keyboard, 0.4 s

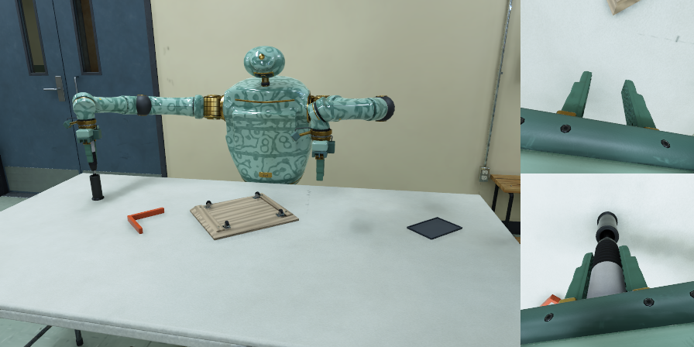R -671 406 1519, 0 100 0, -2 0 100, 31. L 190 410 1257, 1 100 -1, 22 1 97, 40. Base. Camera 578, -1 30 95, 100 2 0

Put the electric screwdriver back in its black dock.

R> a1 f9 w1 x31
